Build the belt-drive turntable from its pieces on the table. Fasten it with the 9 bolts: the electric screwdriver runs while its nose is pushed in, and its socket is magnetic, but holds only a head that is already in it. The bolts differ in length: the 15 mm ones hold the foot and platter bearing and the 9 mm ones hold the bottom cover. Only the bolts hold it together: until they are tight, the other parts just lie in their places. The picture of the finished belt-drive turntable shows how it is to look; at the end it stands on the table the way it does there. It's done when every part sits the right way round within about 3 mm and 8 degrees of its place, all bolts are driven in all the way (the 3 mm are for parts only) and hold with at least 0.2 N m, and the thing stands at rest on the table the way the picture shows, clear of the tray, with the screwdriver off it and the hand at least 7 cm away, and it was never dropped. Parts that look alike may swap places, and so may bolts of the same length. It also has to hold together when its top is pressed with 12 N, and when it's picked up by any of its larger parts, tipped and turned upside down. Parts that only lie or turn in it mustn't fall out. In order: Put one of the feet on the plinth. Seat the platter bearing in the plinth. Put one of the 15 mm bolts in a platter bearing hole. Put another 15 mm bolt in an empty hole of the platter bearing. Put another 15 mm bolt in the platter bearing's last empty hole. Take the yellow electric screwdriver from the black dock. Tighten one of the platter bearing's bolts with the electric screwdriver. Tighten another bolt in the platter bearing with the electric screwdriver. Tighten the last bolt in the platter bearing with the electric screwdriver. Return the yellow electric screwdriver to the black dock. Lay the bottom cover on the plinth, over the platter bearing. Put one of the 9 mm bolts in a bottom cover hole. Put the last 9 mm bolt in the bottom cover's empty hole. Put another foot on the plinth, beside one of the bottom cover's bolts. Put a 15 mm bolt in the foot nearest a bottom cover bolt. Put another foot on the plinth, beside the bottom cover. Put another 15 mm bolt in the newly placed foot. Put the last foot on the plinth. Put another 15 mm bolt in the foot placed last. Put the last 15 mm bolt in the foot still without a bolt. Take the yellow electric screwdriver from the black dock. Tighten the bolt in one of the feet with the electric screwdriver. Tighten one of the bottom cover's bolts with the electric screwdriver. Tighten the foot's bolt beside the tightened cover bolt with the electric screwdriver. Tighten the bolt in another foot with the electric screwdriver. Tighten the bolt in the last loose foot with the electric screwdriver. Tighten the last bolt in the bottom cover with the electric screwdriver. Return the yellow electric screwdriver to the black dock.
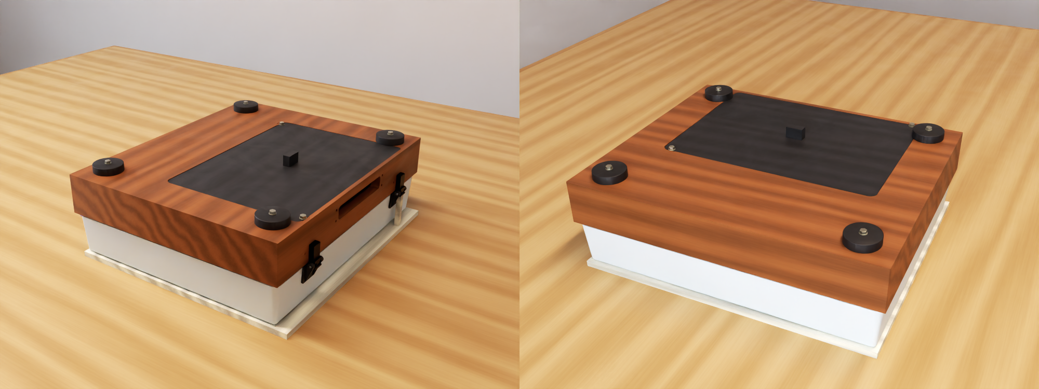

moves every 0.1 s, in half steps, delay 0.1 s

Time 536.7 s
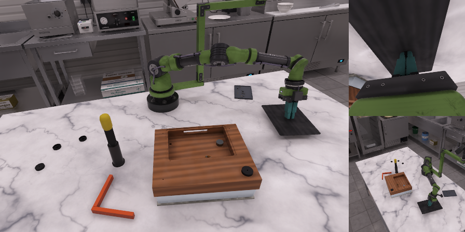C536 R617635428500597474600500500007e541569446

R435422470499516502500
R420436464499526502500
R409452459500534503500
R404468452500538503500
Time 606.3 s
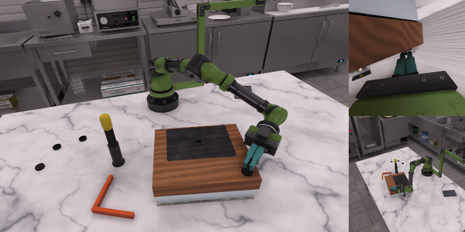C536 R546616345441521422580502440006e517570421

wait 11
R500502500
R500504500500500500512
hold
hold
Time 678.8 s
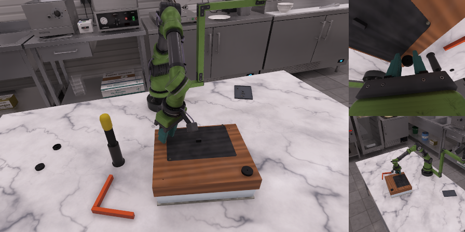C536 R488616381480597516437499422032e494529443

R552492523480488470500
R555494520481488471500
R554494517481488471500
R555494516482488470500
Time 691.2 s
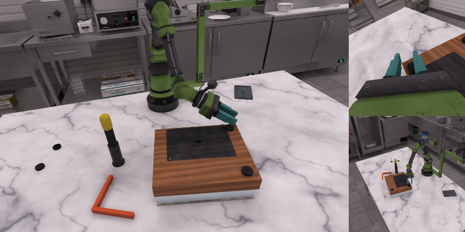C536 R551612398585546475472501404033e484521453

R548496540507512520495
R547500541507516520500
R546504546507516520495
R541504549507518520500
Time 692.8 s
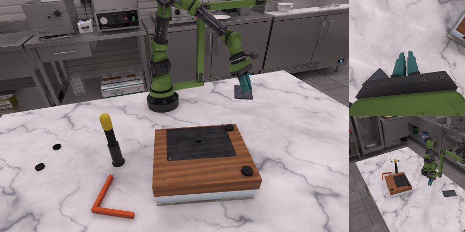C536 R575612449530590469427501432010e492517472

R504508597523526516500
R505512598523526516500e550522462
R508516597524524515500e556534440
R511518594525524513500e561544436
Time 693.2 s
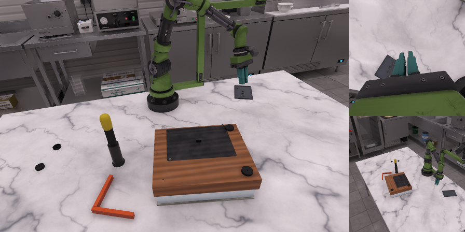C536 R575613470513597479416500446010e501521468

R511522594525526513500e566550447
R513526594526526512500e568552458
R516532591527526510500e564552470
R516538586526526509500e562556476
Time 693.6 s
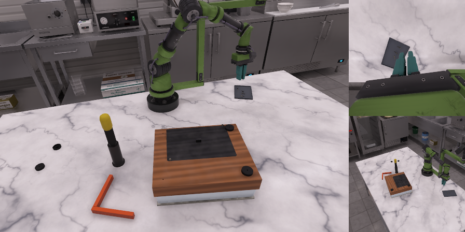C536 R578618490501600496407500463010e515531456

R518544585527528507500e562566473
R520552581526528504500e559570476
R519560573520526503500
R515560561514524501500
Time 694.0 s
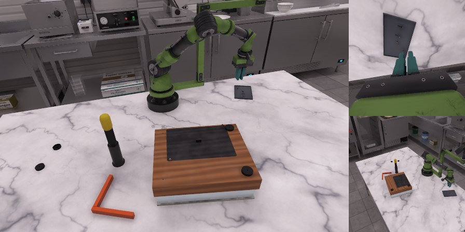C536 R581625506497599513402499480010e528544451

R511556540507518500500
R506548519503510500500e522524506
R504536505
R501522498
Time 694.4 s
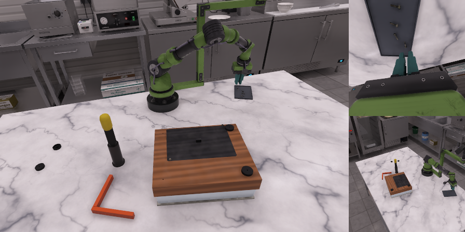C536 R584639517498597522400499495010e535551454

R501510498
hold
hold
hold
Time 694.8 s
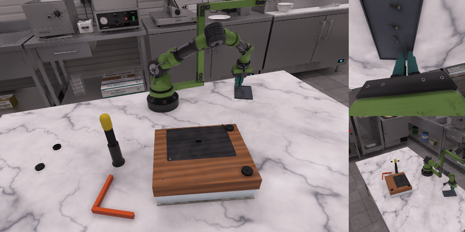C536 R584642517498597522400499496010e536552454

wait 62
R500500500503500500500
R500500500507500500500
R498502499507500500500
R498502499509498501500
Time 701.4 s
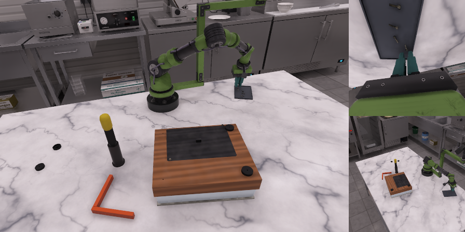C536 R584642517499597525400500495010e536553453

R498500499510498500500
R500500500510500500500
R500500500510500500500
R500502500512498501500
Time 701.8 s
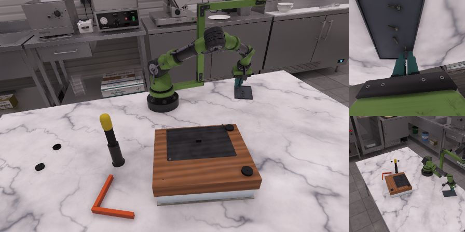C536 R584642517498595531400500495010e535555449

R501500498512498501500
R500500500512498501500
R500500500512498501500
R500502500512500501500
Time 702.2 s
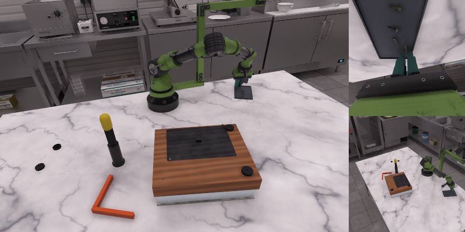C536 R584642517497592540400500493010e535559444

R500500500512500501500e497530473
R500500500512498501500
R501502498512498501500e497536473
R500502500510498500500
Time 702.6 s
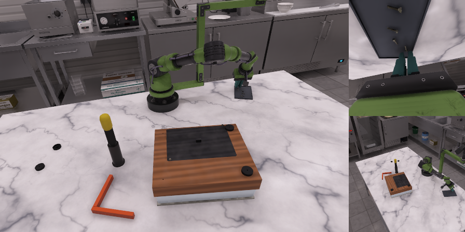C536 R584642517496588547400500492010e534564439

R500500500510500500500
R498500499509500501500e496524482
R498500499509498501500
R500500500507498500500e496530482
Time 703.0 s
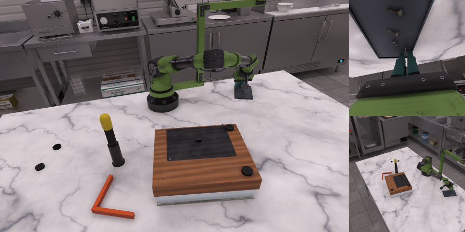C536 R584642517495584554400500492010e533570435

R500500500507500500500
R500502500e498522489
R500504500
R500506500
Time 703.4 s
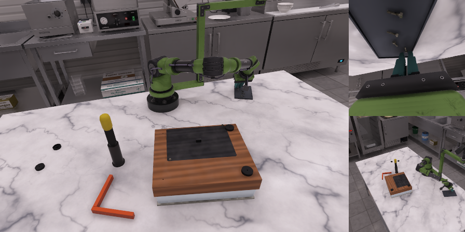C536 R584643517495582557400500491010e533575432

R500506500
R502506501
R502506501
R500506500
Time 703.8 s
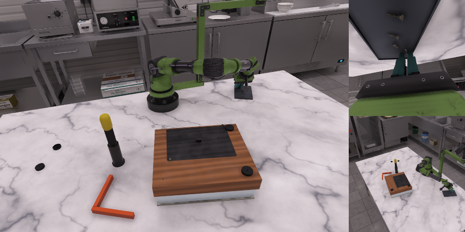C536 R584644517495582557400500491010e533576432

hold
R500504500500500500496
hold
hold
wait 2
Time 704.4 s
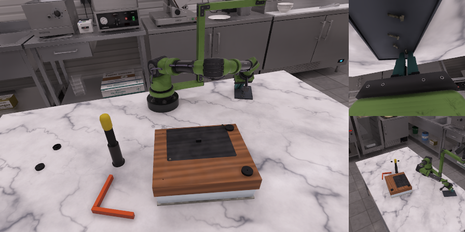C536 R584644517495582557400500492010e533576432

R498504499500500500497
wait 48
R497502500
R497494500500504500500
R500488500500514500500
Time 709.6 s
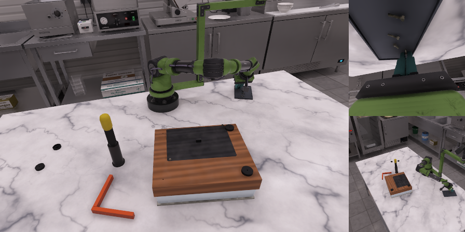C536 R584644517495582557400500492006e533576432

R504490498500528500500
R505496496500538500500
R505498496500542500500
R505498496500540500500
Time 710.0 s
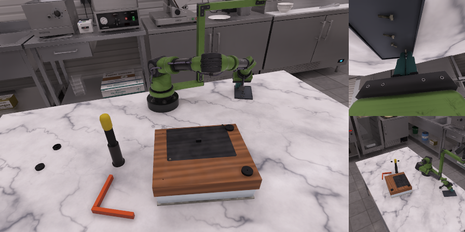C536 R585642516506582557400500510006e530570431

R504500498500532500500e489462509
R502506497500520500500
R501510498500510500500
R500510500
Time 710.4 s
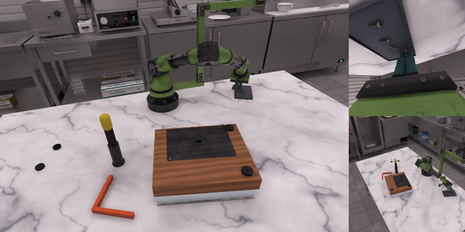C536 R586642516518582554405500532006e527562433

R499506502
hold
R500502500
hold
R500502500500500500514
R500502500500500500505
hold
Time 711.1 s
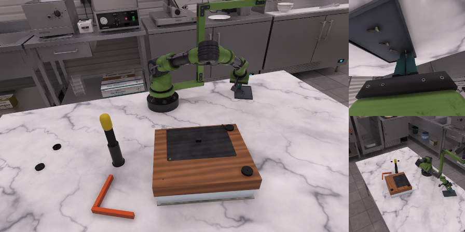C536 R586644516520582554406500534006e528562433

hold
hold
hold
hold
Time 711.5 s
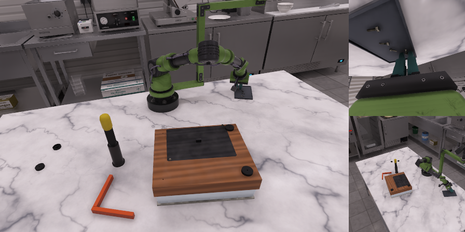C536 R586644516520582554406500534011e528562433

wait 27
R500500500
R500494500496500502500
R500488500492500504500
R500488500484500505500
R498494499474500508505
